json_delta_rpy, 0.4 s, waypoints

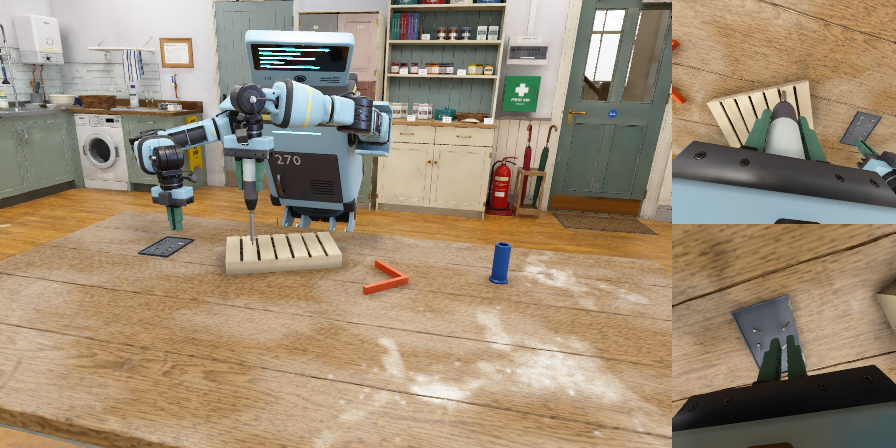R 495 -273 63, -1 2 -100, 5 100 2, 10. L 618 29 238, 0 -1 -100, 1 -100 1, 35. Base. Camera 1623 489 491, -93 -22 -31, -24 97 2

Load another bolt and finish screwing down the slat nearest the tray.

{"right": {"position": {"x": -1.4, "y": -21.0, "z": -4.7}, "rotation": {"roll": -1.0, "pitch": -0.2, "yaw": 28.9}}, "left": {"position": {"x": -0.2, "y": -0.1, "z": 1.0}, "grip": 0.23}, "base": {"forward": 0.1, "left": 0.1, "turn_left": 0.0}}
